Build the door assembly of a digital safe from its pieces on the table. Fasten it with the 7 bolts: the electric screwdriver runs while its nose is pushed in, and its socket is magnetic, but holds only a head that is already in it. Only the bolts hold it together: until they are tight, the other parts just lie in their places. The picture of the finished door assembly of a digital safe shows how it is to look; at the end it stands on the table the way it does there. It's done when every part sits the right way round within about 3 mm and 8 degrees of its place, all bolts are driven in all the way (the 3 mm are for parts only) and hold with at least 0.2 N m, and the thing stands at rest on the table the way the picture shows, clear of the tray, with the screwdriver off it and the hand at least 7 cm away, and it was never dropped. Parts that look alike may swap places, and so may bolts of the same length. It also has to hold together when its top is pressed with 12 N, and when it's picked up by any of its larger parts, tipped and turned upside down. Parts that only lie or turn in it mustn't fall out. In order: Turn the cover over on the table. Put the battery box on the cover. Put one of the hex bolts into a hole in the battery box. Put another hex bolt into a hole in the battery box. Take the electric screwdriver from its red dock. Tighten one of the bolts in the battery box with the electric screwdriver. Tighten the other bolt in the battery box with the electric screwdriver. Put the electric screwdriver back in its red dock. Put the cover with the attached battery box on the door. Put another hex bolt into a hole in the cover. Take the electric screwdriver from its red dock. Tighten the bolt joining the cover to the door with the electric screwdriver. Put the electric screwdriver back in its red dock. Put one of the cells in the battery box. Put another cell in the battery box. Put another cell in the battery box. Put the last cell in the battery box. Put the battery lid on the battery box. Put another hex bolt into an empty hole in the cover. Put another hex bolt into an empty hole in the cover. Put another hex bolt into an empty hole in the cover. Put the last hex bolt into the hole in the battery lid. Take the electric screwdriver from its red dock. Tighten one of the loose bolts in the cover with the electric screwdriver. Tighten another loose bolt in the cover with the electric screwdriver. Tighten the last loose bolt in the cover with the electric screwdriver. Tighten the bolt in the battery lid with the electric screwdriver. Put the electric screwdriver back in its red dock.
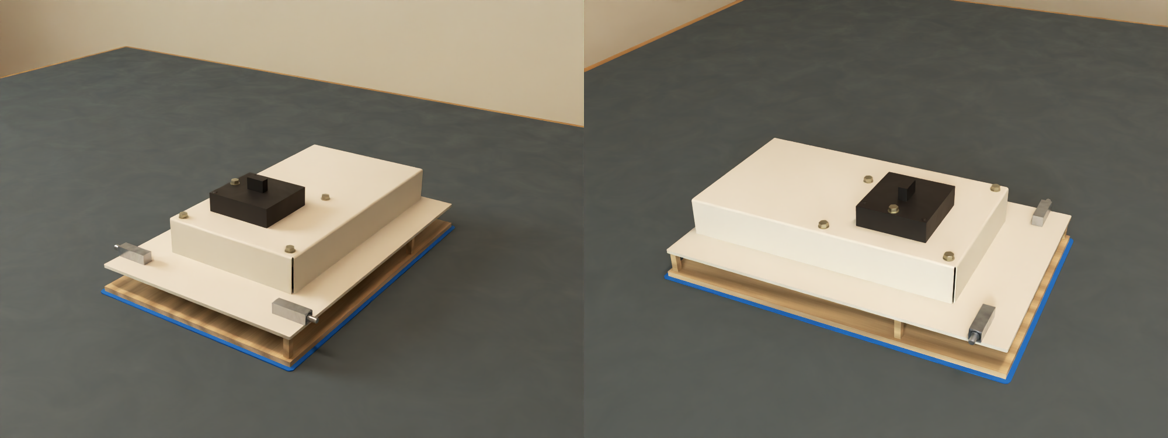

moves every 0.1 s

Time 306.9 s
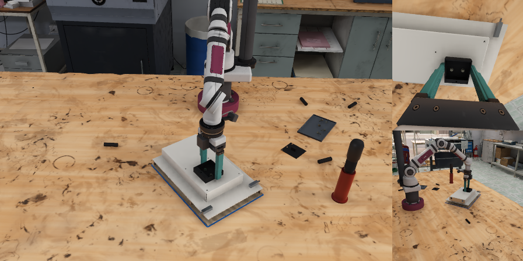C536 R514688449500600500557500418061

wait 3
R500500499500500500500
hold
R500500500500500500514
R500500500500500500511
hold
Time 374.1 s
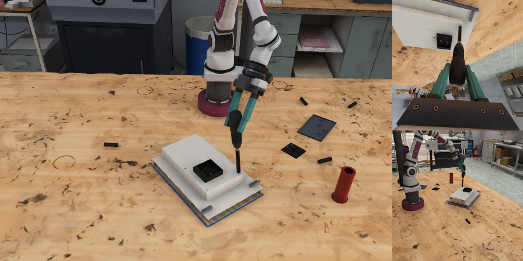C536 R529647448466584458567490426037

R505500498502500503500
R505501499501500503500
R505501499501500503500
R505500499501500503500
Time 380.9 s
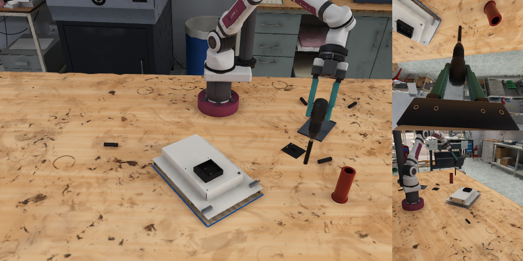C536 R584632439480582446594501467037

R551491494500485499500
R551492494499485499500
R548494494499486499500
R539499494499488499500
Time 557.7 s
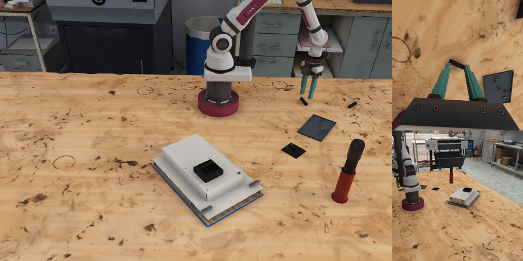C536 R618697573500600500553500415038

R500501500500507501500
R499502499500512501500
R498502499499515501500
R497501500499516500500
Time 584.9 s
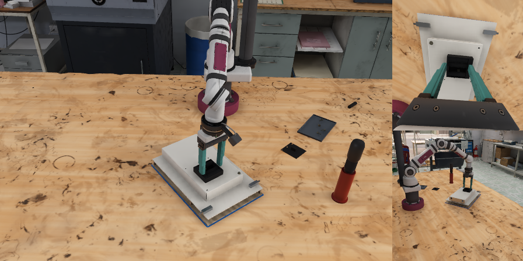C536 R514684449498600503418500442054

R506485502500497500500
R515490507500492500500
R525496513500487500500
R531501517500484499500
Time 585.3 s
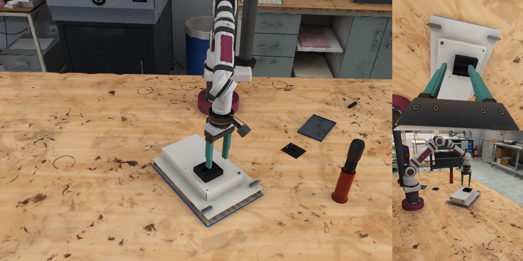C536 R520679452497600502425500434054

R534503519501482499500
R534503519501481500500
R533503519500481500500
R531503519501481499500
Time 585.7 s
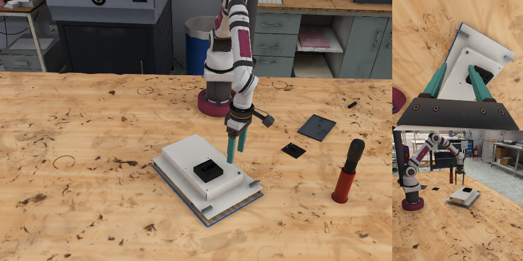C536 R533680459497600502443500418054

R529503519501482499500
R528504519501482499500
R528504519501481499500
R528503519501481499500
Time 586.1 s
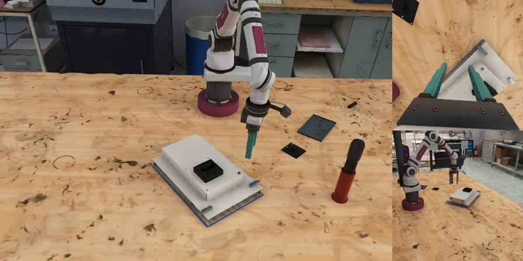C536 R546682467497600501471500404054

R527503519500481499480
R526503519501482499500
R526502518501482499500
R526502518501481499500
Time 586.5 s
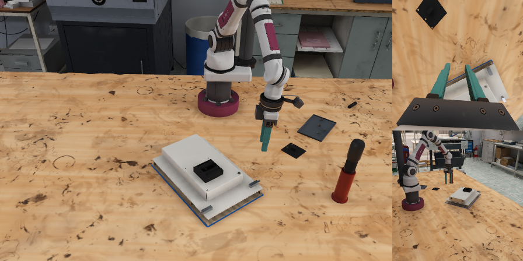C536 R558683475497600501498500400034

R525503517501481499500
R524504517501481499500
R524503517500482499500
R524503517500482499500
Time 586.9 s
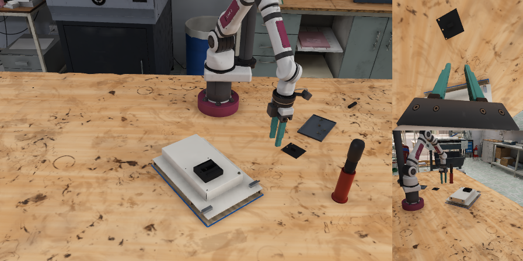C536 R567684481497600500523501403034

R524503517501481499500
R523503517501481500500
R523503517501482500500
R523504516501482499500
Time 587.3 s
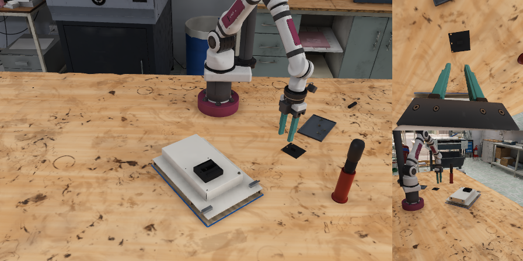C536 R579686489497600499552501415034

R523504516501482499500
R524504516501481499500
R524503516501481499500
R524503517500482499500
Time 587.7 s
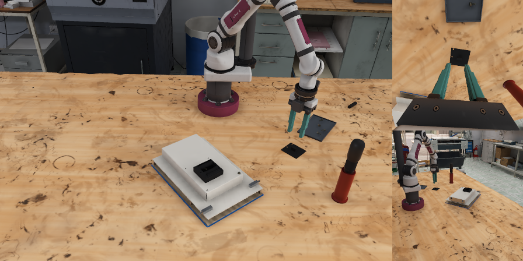C536 R590687496497600499574502432034

R524503517500482499500
R525503517501482499500
R525503517501482499500
R525503517501481499500
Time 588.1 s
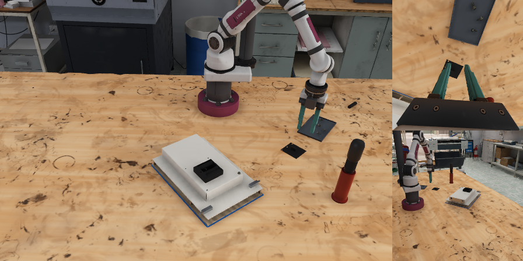C536 R600689503498600499589502455034

R525502517501481499500
R525503518500482500500
R526503519500482499500
R527503519501481499500
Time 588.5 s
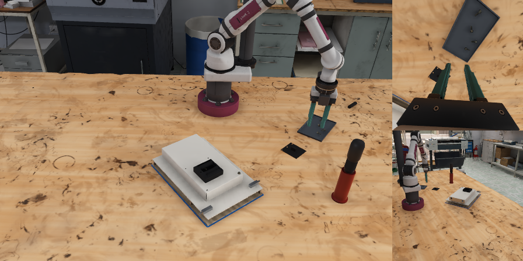C536 R612690510498600498598502481034

R528504519501481499500
R528504521501482499500
R528503523501482499500
R528503523500481499500
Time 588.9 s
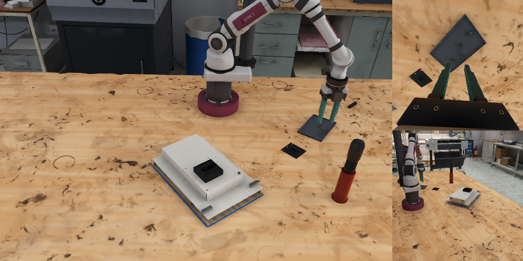C536 R624691519498600499600502509034

R528503523500481499500
R529503524501482499500
R530502525501482499500
R529502526501481499500
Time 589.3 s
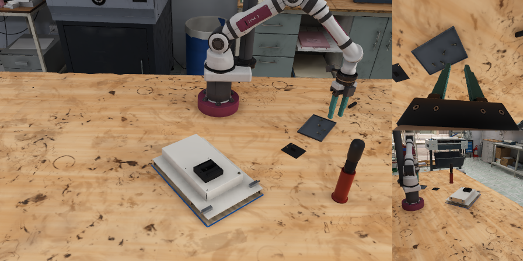C536 R637693530499600499593502536034

R528503528501481499500
R529503530501482499500
R530503531501482499500
R530503533501482499500
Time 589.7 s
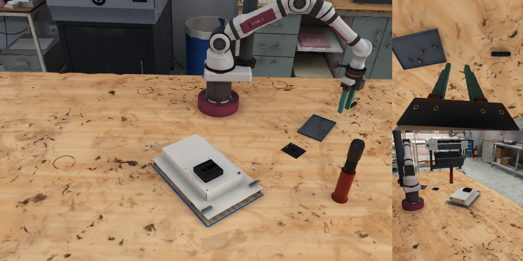C536 R649694543499600499580501560034

R530504535500482499500
R530505537500482499500
R528504535501482499500
R525503530501485499500
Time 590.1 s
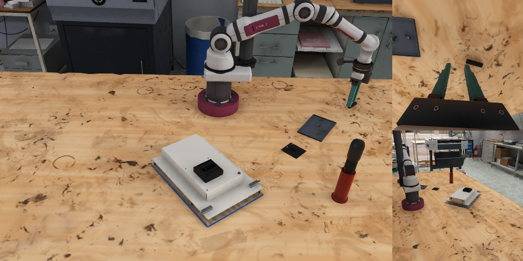C536 R662696558499600499561502580034

R520501524501489499500
R513501517501492499500
R508500509501495499500
R505500504
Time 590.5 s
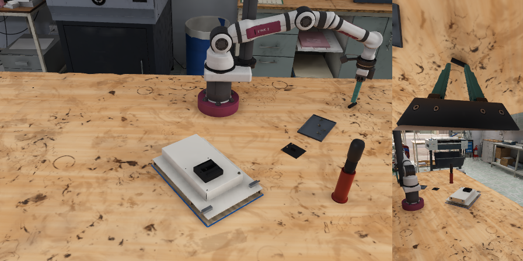C536 R668696566499600500550501587034

hold
hold
hold
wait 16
R500501500
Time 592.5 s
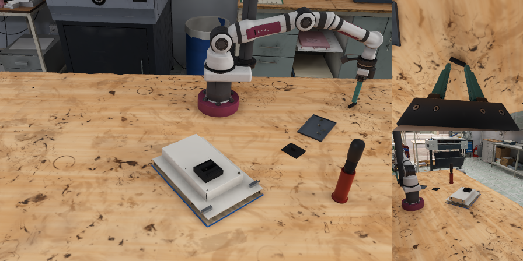C536 R669696566500600500550500587034

R500505499
R501508499
R501509499
R501508499
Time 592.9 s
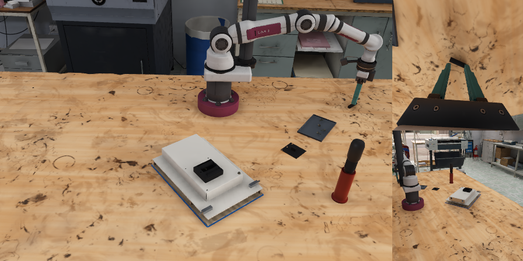C536 R669698566500600500550500587034

R501507499
R500507500
R500506500
R500504500
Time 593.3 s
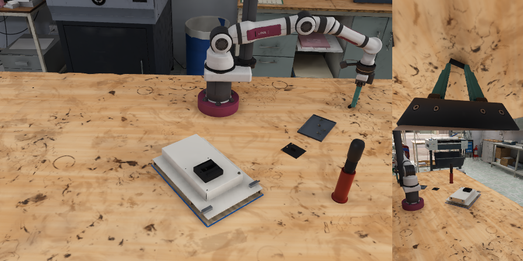C536 R669701565500600500550500587033

hold
R499503501
R497503504
R493503508
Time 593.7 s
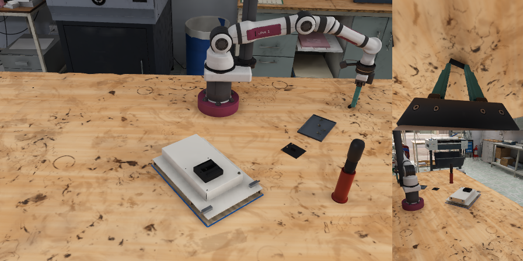C536 R669701566500600500550500587033

R492503510
R492504509
R492504509
R491504509
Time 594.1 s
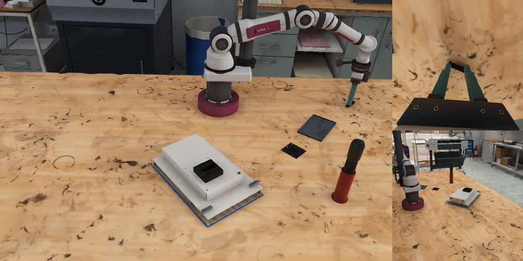C536 R665701570500600499550500587034

R494504506
hold
hold
hold
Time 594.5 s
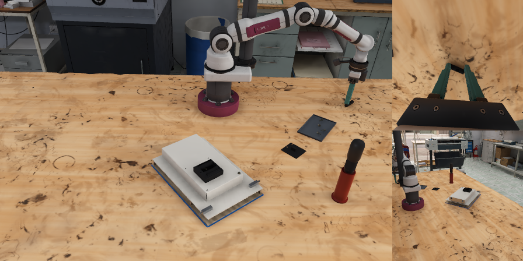C536 R664701571500600499550501587034

hold
hold
hold
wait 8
R500504499
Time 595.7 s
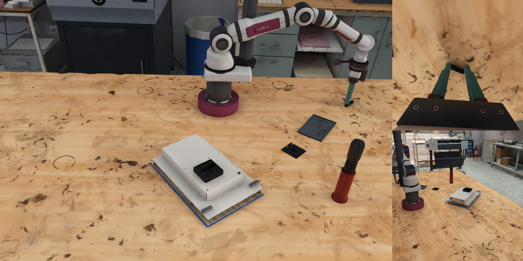C536 R664701571500600499550501587034

R503504496
R506504493
R507503492
R507503491
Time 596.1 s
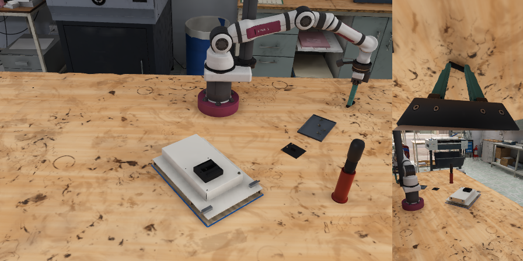C536 R666701568500600500550501587034

R507503491
R507503491
R507503491
R505503492
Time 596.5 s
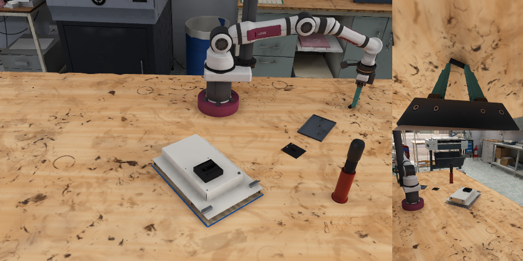C536 R670701565500600500550500587034

hold
hold
R500502499
R500501499
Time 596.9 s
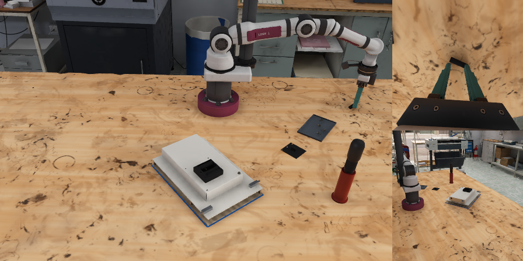C536 R670701564500600500550499587034

R500500499
R499497500
R499493500
R500491500
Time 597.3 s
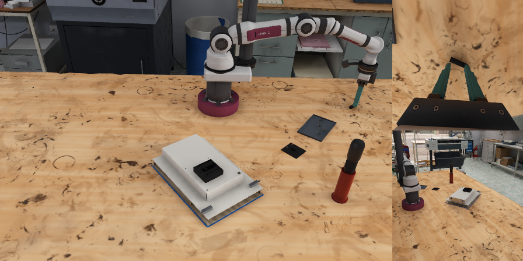C536 R670700564500600500550500587034

R500491500
R500492500
R500495501
hold
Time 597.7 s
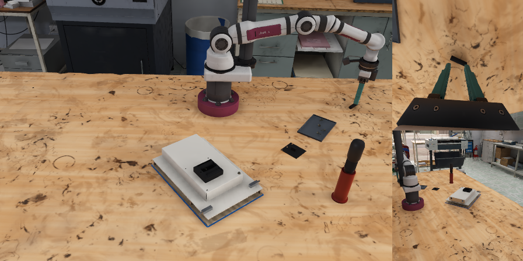C536 R670697564500600500550500587034

hold
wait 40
R500500500500497500500
R500500500500494500500
R500500500500490500500
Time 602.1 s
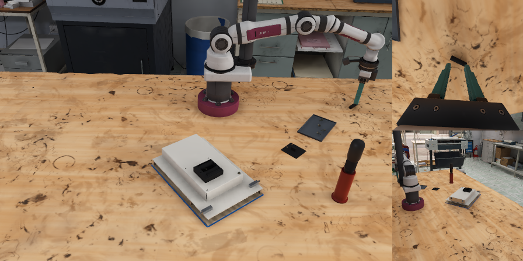C536 R670697564500600500546500589034

R500500500500486500496
R500501501500484500500
R500501501500483500500
R499501501500483500500
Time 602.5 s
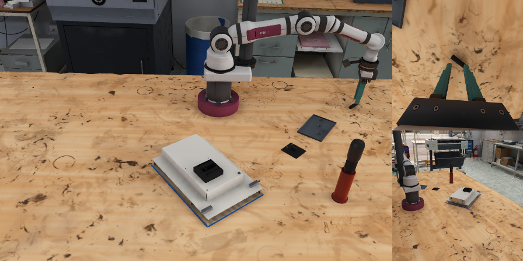C536 R670697565500600500528500596030

R499500501500483500500
R499500501500483500500
R499500500500483500500
R499500500500483500500
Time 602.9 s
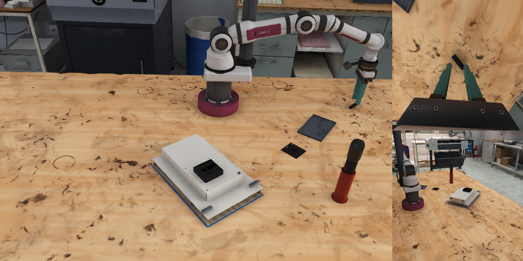C536 R670697565500600500499500600030

R500501501500483500500
R500501501500483500500
R499501500499483500500
R499500500500483500500
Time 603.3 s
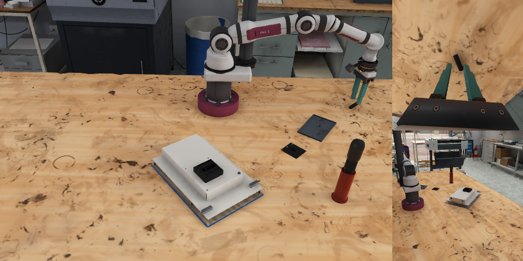C536 R669698566500600500474500596030

R499500501500483500500
R499501501500483500500
R500501500500483500500
R500501500500484500500
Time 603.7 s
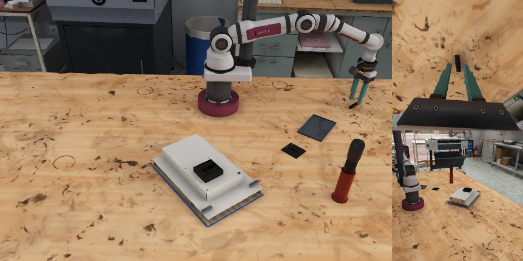C536 R669698566500600500450500587030

R500500501500486499500
R500500501500489499500
R500500500500493500500
hold
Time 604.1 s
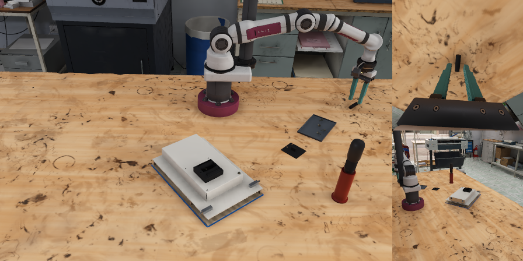C536 R669698567501600500437501578030

R500500500500499500500
hold
hold
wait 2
R500500500500500500496
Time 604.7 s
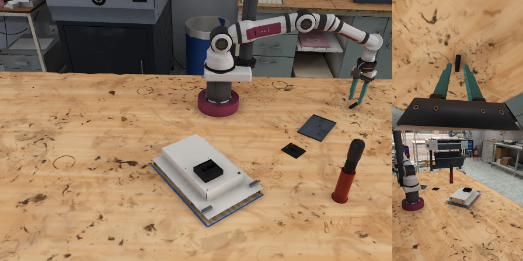C536 R669698567501600500436500576030

R500505500
R500510500
R500512500
R500511501
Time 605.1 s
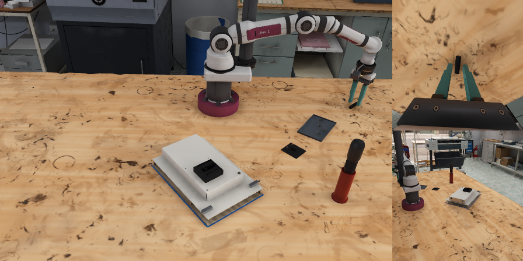C536 R669701567500600500436500576026

R501509501
R500507500
R500505499
R500503500
